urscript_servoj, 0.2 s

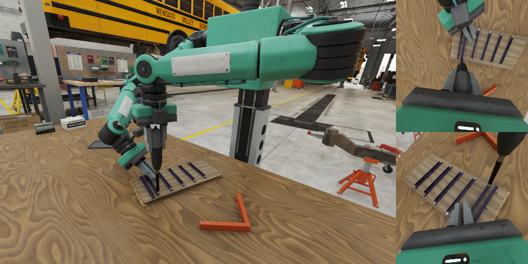R joints 54 29 -83 72 -69 64 -92, 552 -63 791, -33 63 -70, 89 46 0, 8. L joints 77 19 -91 88 -103 84 -37, 596 20 944, 1 0 -100, -96 29 -1, 30. Torso joints 725. Base. Camera 887 406 1155, -74 -59 -33, -64 77 4
servoj([0.9403, 0.5060, -1.4516, 1.2506, -1.1979, 1.1088, -1.6142]) # right
rq_move(237) # right
servoj([1.3415, 0.3245, -1.5907, 1.5305, -1.7936, 1.4681, -0.6412]) # left
rq_move(186) # left
set_torso([0.725])
set_base([0.000, 0.000, 0.0000])

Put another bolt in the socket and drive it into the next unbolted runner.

servoj([0.9399, 0.5059, -1.4513, 1.2503, -1.1977, 1.1085, -1.6153]) # right
rq_move(234) # right
servoj([1.3411, 0.3221, -1.5899, 1.5279, -1.7935, 1.4665, -0.6414]) # left
rq_move(209) # left
